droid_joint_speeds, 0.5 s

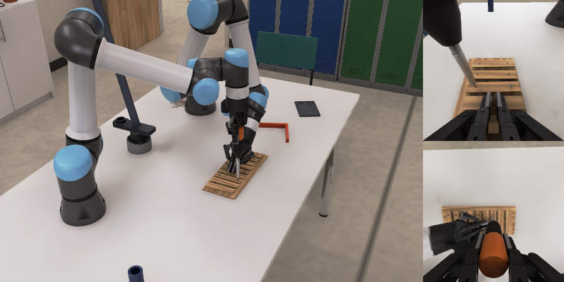R joints 29 8 102 111 91 30, 464 -50 209, 3 0 -100, -2 -100 0, 33. L joints 15 28 133 178 42 112, 428 -7 40, -1 -77 -64, -100 2 0, 8. Camera 1014 -1300 1013, -40 76 -52, 89 45 -2

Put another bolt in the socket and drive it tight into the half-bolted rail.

[0.00, -0.02, -0.05, -0.08, 0.00, 0.00, 0.83, 0.00, 0.00, 0.00, 0.00, 0.00, 0.00, 0.89]
